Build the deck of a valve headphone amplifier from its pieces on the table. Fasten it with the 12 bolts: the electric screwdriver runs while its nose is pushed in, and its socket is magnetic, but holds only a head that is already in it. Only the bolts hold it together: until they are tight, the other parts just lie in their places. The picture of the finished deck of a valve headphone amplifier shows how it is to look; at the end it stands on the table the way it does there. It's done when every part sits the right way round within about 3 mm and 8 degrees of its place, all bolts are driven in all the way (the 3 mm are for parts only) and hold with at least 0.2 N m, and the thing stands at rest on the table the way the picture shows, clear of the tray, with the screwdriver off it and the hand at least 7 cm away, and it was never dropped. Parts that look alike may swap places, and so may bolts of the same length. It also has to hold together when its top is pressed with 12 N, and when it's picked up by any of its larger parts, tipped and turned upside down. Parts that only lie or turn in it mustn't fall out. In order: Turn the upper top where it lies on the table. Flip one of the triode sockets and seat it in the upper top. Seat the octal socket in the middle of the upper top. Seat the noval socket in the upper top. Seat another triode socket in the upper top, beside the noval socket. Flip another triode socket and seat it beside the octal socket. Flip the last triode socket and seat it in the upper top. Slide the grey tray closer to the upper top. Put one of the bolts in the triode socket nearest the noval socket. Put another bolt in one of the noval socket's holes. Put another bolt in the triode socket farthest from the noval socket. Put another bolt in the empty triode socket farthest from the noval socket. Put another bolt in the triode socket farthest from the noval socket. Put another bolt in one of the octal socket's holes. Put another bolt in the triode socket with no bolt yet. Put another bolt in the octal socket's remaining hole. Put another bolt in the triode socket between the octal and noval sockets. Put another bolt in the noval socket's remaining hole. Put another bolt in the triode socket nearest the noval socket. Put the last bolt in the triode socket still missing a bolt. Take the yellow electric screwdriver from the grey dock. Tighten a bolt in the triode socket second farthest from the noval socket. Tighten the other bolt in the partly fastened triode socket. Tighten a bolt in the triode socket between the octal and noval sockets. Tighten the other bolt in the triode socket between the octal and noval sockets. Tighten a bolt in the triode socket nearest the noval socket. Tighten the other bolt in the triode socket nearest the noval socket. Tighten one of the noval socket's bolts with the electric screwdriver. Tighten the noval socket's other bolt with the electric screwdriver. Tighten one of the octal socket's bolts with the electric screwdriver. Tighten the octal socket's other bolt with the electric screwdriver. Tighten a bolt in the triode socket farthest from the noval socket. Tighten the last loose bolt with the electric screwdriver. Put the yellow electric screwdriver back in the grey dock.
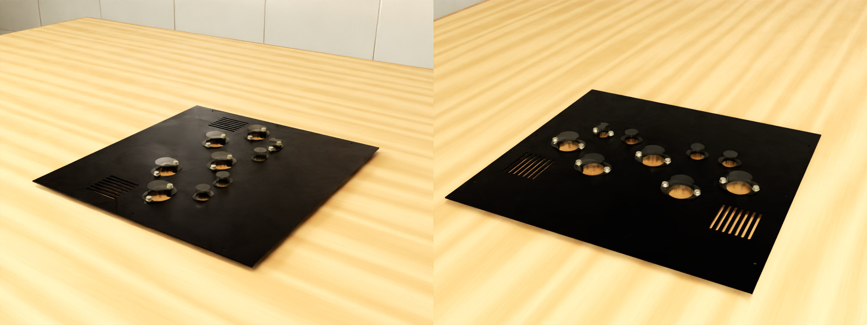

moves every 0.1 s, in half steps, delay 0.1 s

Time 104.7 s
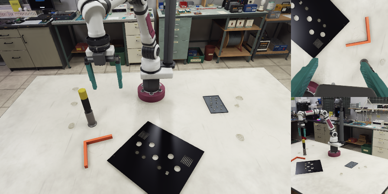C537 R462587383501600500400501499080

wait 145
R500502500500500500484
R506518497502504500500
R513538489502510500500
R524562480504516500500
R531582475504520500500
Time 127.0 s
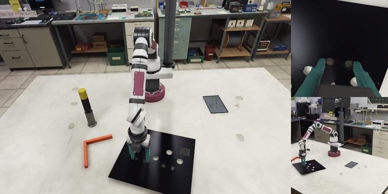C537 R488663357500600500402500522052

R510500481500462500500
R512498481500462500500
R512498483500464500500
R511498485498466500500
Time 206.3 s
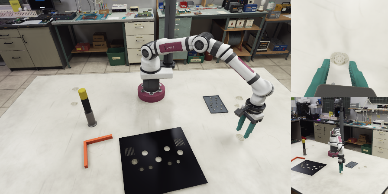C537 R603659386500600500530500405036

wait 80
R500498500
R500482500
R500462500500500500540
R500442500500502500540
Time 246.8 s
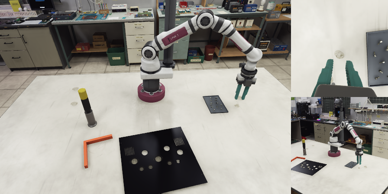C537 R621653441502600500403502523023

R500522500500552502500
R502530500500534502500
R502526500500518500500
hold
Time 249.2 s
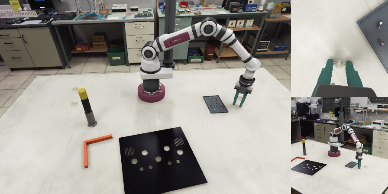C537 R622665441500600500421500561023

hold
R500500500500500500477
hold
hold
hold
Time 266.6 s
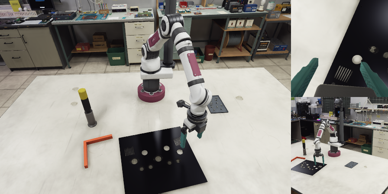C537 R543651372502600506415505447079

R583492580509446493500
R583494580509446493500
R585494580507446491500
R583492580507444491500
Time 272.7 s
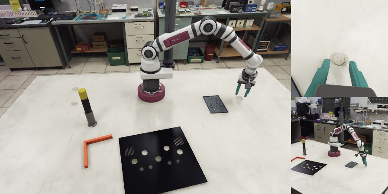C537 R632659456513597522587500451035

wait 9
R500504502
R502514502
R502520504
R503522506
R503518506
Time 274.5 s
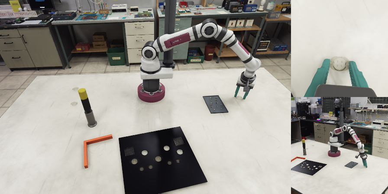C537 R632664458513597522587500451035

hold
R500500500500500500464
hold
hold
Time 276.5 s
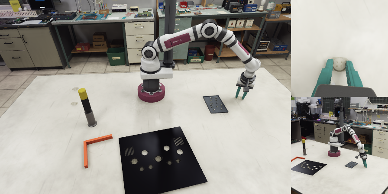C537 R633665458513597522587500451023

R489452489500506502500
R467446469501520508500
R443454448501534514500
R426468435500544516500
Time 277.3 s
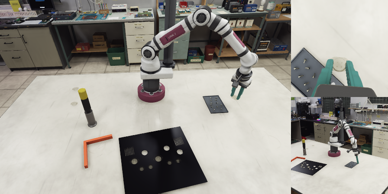C537 R614651441510598518561509421023

R415492424497556514500
R415494424497558512500
R415496424497558512500
R413498423497560512500
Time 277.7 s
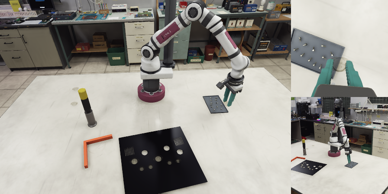C537 R597649426508599513525511404023

R413500425495560510500
R415500426495560508500
R415500426495560508500
R413502425495562508500
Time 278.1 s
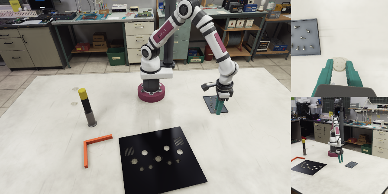C537 R579649411507599509483510402023

R411504425493562507500
R409506423493562505500
R409508423493562505500
R411508423492562503500
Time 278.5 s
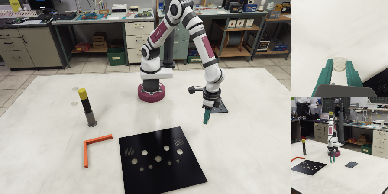C537 R562649396507600503443506418023

R415510424492560503500
R415512422492560503500
R417518424490558503500
R419522426488554501500
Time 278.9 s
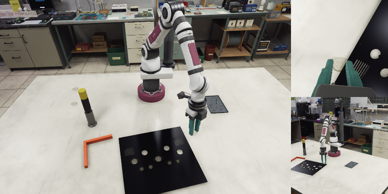C537 R544651381505600496414503448023

R433530441490544501500
R455538462494530499500
R478536482496516500500
R491520493
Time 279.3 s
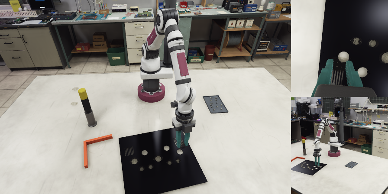C537 R531657369503599490403501477023

R496506498498502502500
hold
hold
hold
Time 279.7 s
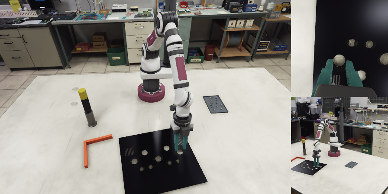C537 R530660368502599488402500480023

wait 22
R500504500
R500510500
R502512500
R502512498
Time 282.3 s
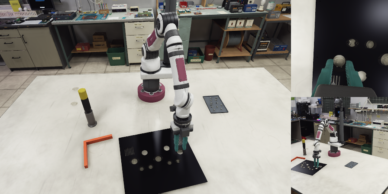C537 R530661368502599488402500480023

R500510498
R500508498
R500504498498500500500
R502502498496500500500
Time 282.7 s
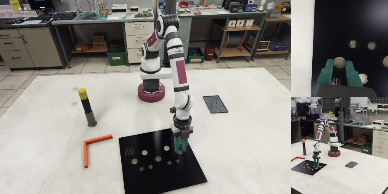C537 R530663367502599488402500480023

R502502496492500497500
R502502498490500497500
R500502498492500497500
hold
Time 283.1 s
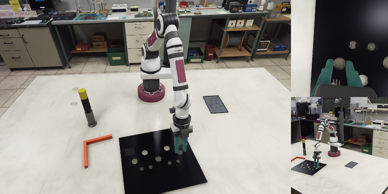C537 R530663367503598482402500480023

R498500498498500500500
hold
R498502500494500499500
R500504500488500497500
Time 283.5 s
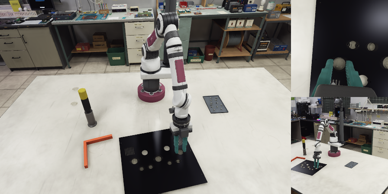C537 R530663367504598481402500480023

R500504500488500497500
hold
hold
hold
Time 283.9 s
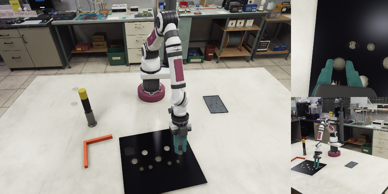C537 R530663367505597475402500480023

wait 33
R500502502500500500514
R500502502500500500510
R498500500
hold
hold
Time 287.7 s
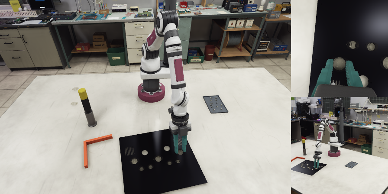C537 R530663367505597475402500480023

hold
hold
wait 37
R500498502
R500482504
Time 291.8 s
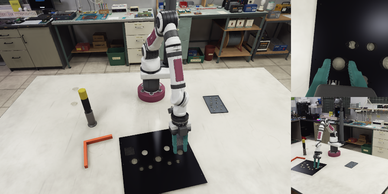C537 R530663367505597475402500480033

R499462506500500500540
R493436513502502502540
R482420524504504502540
R462424545506508503540
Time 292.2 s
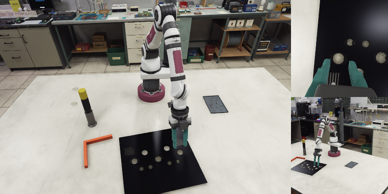C537 R529654369505597475402500480042

R442440563510514501531
R429458574512518501500
R422468577512520503500
R422472581512522503500
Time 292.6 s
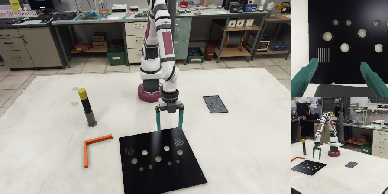C537 R517642382502598480401500490080

R424472583510526503500
R422474583510528503500
R420476583508532503500
R416478582506534501500
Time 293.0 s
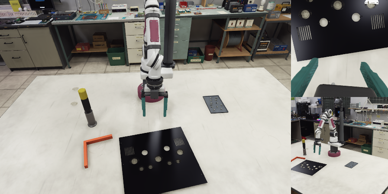C537 R502636398499599485400500508080

R414478580506538501500
R410480576504544502500
R409482574504548502500
R405486571504554502500
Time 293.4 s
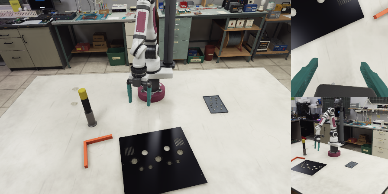C537 R485632414496599487406501535080

R405488569506556503500
R403492565506558503500
R400496561508558501500
R396500556508556501500
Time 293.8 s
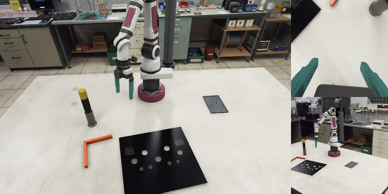C537 R466630427494599491426502568080

R393502552508552501500
R391506548506548501500
R391510544506544499500
R390512540504538500500
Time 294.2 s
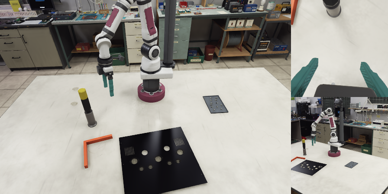C537 R444631437494600496454501589080

R386512537504534500500
R386514535504532502500
R386516535502528504500
R386518533501526506500
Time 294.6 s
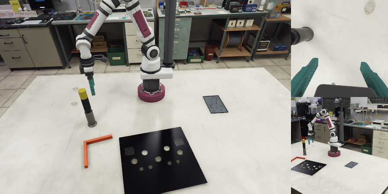C537 R422633444496600499476500597080

R389520532499524508500
R391528530499520510500
R393534530499518510500
R407542525499514510500
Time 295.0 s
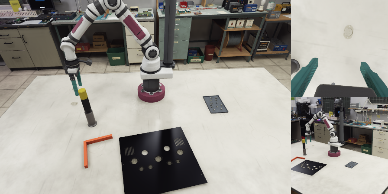C537 R400638450492600499491500600080

R424550521499512508500
R451554513499508508500
R477552506
R494536501
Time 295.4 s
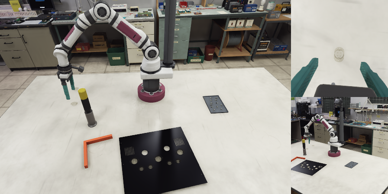C537 R387648454489599499499500600080

hold
hold
hold
hold
hold
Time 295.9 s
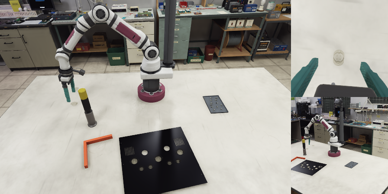C537 R387651454488599499499500600080

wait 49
R500502500500500500474
R500502502496512496500
R500502504489528491500
R499502506481544484500
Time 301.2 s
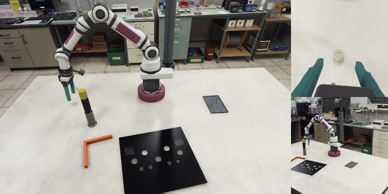C537 R387651454489599498504502600054

R501504508476554480500
R501504508472560477500
R501506508470562475500
R501506508468562475500
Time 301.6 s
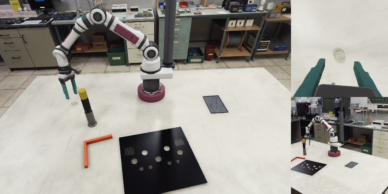C537 R387652456500599483543515589054

R501506508466562473500
R501506508465560471500
R501508508465558471500
R499508508463556470500
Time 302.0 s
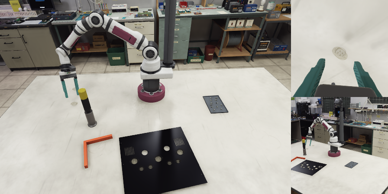C537 R387653457507591458579520557054

R499510506463554468500
R500512504461552466500
R502514502463550468500
R502522498468540475500
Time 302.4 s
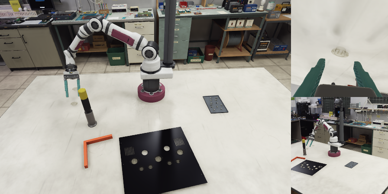C537 R387655458506574433598509519054

R501528492479526484500
R501522492489512491500
R500510496
hold
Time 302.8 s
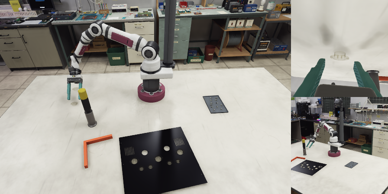C537 R387660457502564423600499502054

hold
R500500500
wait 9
R500504496
R501510488
R502514484
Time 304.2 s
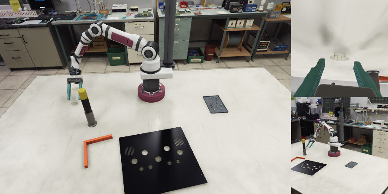C537 R387660457502564423600500502054

R502514482
R500514484
R499510488
R501506492
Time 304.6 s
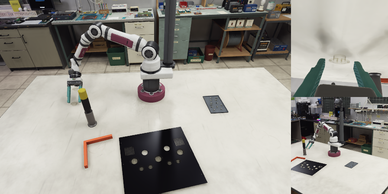C537 R387663453502564423600500502054

R500504496
hold
hold
R500500500500500500460
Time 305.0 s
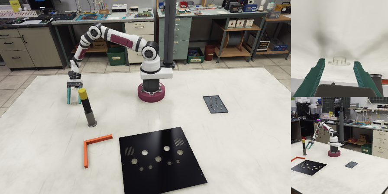C537 R387664452502564423600500502054

R500500500500500500460
R500500500500500500460
hold
R500500500500500500460
hold
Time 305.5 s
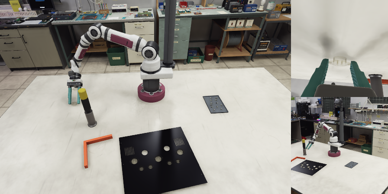C537 R387664452502564423600500502041

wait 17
R500492500
R500472500
R500456498506498499500
R502454498523488490500
R502464498542482482500
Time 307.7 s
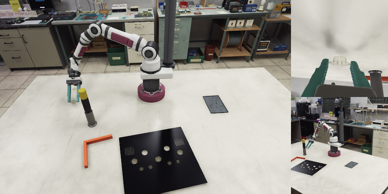C537 R387659452502566424600500502041

R500480500558480479500
R500492500568484482500
R498498502573490489500
R498500502575494495500
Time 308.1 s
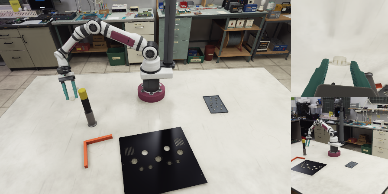C537 R388654452519587454598484511041

R498502500574496501500
R498504500574498507500
R498506500575498515500
R498510500572498521500
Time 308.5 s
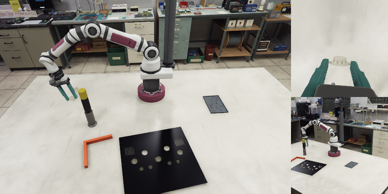C537 R387655452521598503598479504041

R498516498568496527500
R498522498560494528500
R500532498540494522500
R500536500523496514500
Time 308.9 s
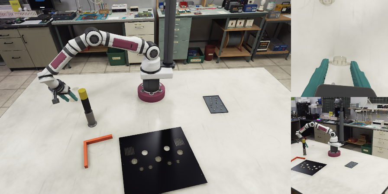C537 R387658452505588548600495499041

R502530500
R502520500
R500510500
R500506500
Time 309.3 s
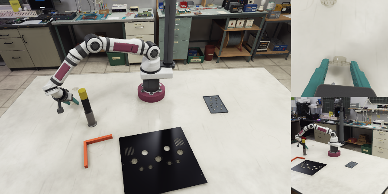C537 R387664452498582557600501501041

hold
R500502500
hold
hold
hold
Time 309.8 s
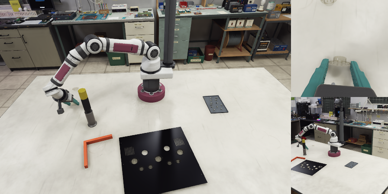C537 R387664452499582557600501501041

R500500500502500500514
R500500500502500500511
hold
hold
hold
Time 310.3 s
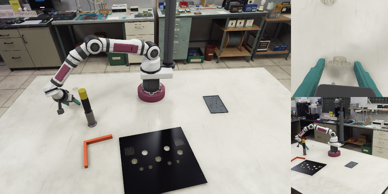C537 R387664452499582557600501501052

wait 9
R500498500
R500482496
R501464490498500498484
R499456492483502490500
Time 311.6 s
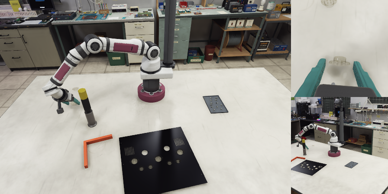C537 R387662451498582557600501501052

R498458498466504479500
R499470508450506473500
R503484514440506472500
R504494520432504475500
